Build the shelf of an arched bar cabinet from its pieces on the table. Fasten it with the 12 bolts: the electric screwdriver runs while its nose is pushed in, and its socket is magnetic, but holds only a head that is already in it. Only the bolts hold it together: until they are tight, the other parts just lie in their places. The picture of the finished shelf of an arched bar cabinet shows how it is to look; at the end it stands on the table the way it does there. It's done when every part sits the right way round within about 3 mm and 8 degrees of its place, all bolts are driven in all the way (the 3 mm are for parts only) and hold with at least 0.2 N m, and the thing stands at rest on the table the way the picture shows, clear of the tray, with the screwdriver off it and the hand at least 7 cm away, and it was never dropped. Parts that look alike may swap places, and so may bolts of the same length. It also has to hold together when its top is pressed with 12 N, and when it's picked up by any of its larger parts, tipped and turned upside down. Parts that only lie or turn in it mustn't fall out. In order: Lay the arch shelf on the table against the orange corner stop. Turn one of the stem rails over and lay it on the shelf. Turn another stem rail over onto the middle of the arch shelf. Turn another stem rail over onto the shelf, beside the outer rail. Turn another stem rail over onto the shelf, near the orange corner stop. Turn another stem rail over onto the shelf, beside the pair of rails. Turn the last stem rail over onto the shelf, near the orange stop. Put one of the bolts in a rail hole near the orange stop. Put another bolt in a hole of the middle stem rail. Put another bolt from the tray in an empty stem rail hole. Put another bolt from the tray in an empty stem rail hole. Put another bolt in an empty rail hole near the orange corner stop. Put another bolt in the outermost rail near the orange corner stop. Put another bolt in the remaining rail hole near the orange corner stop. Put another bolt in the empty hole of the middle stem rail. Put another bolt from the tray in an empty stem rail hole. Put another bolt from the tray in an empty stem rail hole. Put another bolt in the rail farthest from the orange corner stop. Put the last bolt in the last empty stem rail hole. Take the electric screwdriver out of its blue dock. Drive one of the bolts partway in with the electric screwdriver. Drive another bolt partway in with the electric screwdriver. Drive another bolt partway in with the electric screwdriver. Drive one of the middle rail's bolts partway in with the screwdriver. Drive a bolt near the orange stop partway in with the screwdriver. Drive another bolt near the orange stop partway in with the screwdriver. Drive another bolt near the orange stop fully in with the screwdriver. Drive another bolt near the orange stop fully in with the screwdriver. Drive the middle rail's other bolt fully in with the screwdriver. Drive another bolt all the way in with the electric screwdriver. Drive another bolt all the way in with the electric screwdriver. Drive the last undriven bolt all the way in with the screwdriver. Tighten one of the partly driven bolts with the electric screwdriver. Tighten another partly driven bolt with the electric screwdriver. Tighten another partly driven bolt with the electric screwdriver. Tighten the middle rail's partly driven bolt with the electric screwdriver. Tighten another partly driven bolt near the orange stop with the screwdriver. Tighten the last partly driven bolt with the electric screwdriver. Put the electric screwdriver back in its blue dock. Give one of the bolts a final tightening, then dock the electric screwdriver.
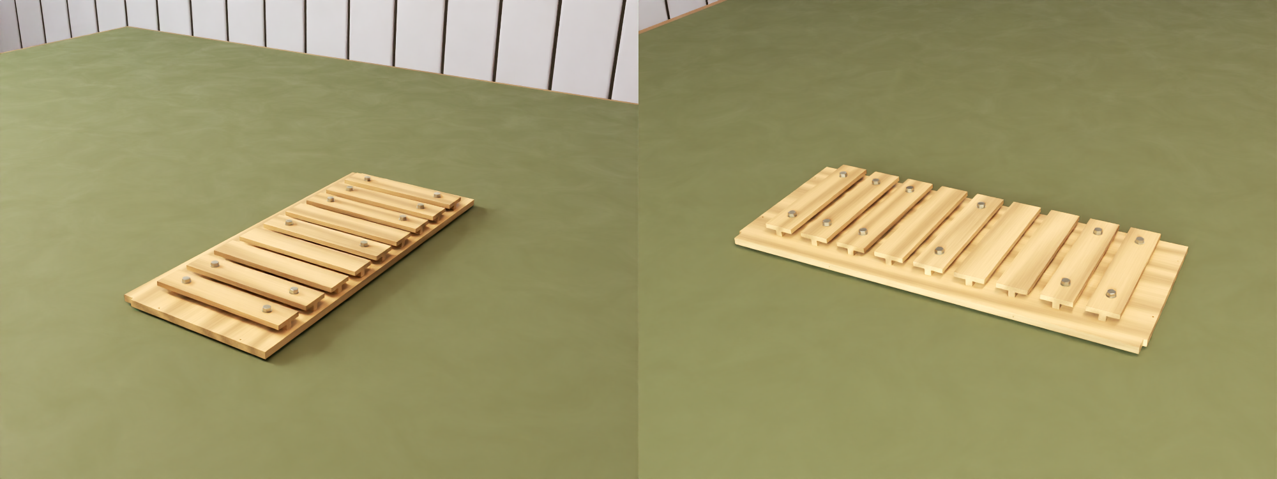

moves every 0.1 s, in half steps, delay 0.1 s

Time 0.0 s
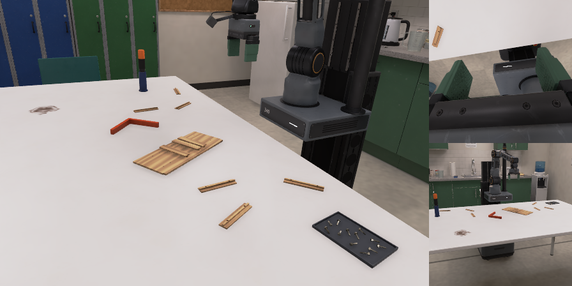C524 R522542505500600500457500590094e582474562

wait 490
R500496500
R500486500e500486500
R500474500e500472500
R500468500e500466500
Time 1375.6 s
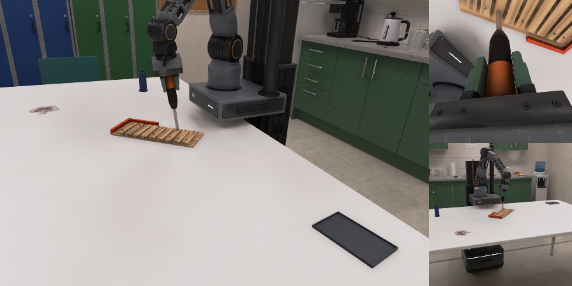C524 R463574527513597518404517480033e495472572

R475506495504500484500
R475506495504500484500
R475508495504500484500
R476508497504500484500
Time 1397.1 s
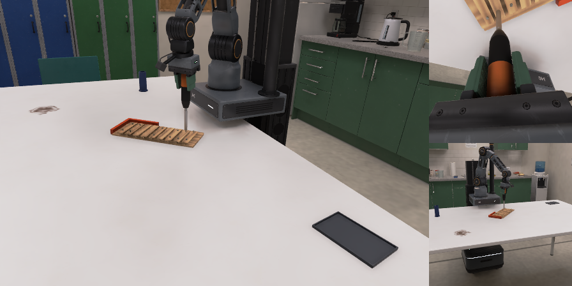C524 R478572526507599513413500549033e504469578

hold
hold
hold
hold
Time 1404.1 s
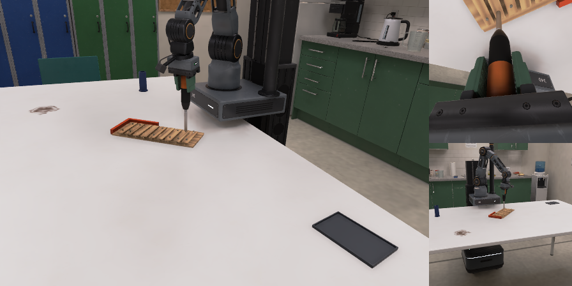C524 R477573526507599513413500549033e503469577

R501508502
hold
hold
R500508500
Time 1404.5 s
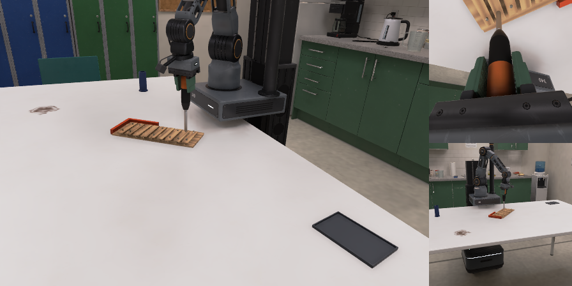C524 R477573526507599513413500549033e503469577

hold
R500508500
R501508502
R501510502
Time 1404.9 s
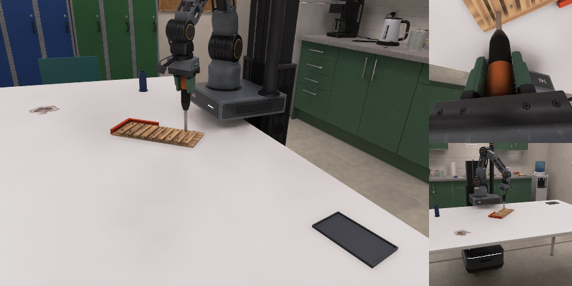C524 R477574526507599513413500549033e503470577

hold
hold
R500510500
hold
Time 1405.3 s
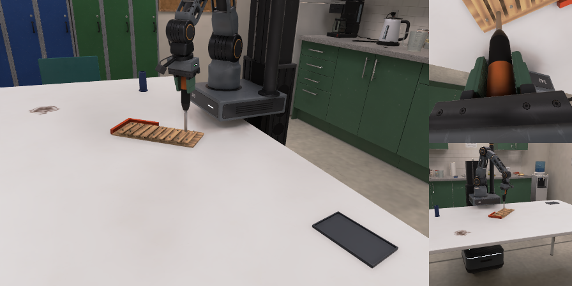C524 R477574526507599513413500549033e503470577

R501510502
R501512502
hold
hold
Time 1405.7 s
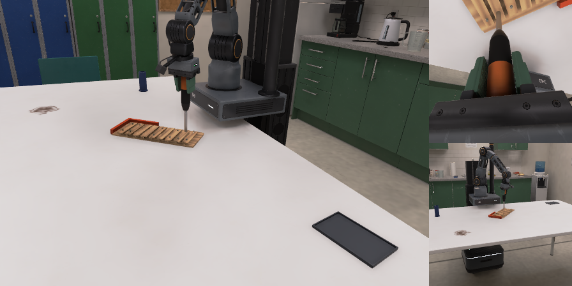C524 R477574526507599513413500549033e503470577

hold
hold
hold
hold
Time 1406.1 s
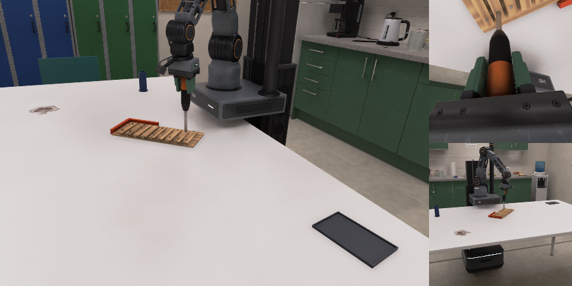C524 R477574526507599513413500549033e503470577

hold
hold
hold
hold
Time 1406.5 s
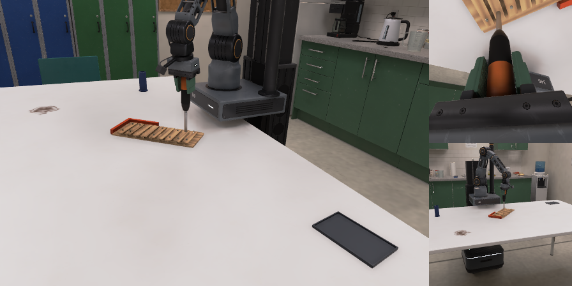C524 R477574526507599513413500549033e503470577

hold
hold
hold
hold
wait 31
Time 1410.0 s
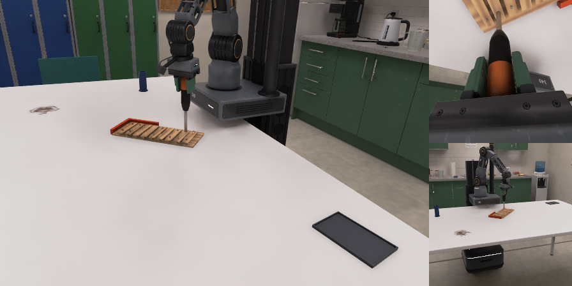C524 R477574526507599513413500549033e503470577

hold
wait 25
R501508502
R501502502
R500496500
